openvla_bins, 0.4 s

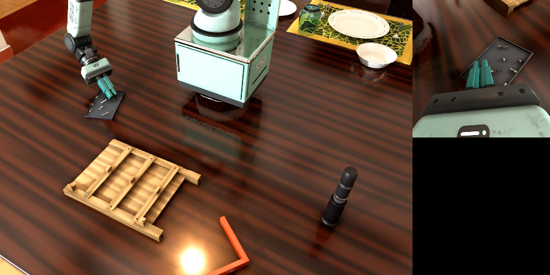R -332 -152 1260, 54 84 -4, -76 47 -45, 6. Camera 813, 0 -70 -71

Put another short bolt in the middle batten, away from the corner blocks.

138 119 92 140 101 119 0
